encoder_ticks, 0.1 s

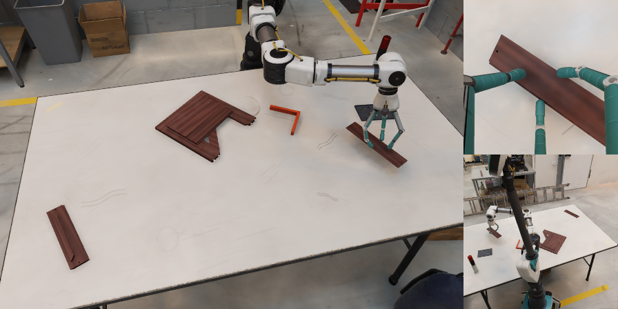R joints 105 68 -88 80 -104 86 42, 660 -503 847, 22 -20 -95, -83 48 -29, 55, tips 0 -32 200, 30 17 200, -30 17 200. Torso joints 208. Base. Camera 466 -1518 1783, -23 61 -76, 93 37 1
3246,2817,1044,2956,868,3021,2529,55,0,-32,200,30,17,200,-30,17,200,208,0,0,2048

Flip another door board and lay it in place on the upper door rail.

3246,2818,1044,2957,868,3022,2530,40,0,-33,200,-1,11,191,1,12,192,208,-4,1,2041
